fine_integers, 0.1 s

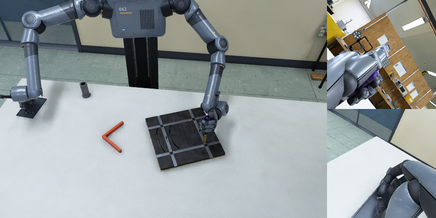R 329 -631 16, 1 -27 -96, -100 2 -2, 2, tips 17 33 107, 25 60 109, 6 44 75, -13 40 67. L 643 234 183, 25 -94 22, -93 -30 -20, 0, tips 70 -93 79, 25 -47 84, 6 -36 73, -13 -37 73. Base. Camera 1411 43 1087, -69 5 -73, 7 100 0
32877,-63110,1579,20572,-21096,3046,244,1701,3288,10730,2509,5956,10889,560,4409,7456,-1312,4048,6685,64254,23362,18286,11447,-10775,16748,0,7023,-9332,7908,2463,-4703,8401,560,-3602,7288,-1272,-3740,7268,0,0,0

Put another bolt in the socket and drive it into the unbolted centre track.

32468,-62997,1354,20644,-21032,3056,266,1709,3347,10760,2515,5885,10907,560,4423,7458,-1332,4002,6623,64213,23562,17573,11556,-10550,16679,0,6722,-9532,7931,2470,-4605,8072,560,-3702,6863,-1282,-3788,6847,0,-5,2
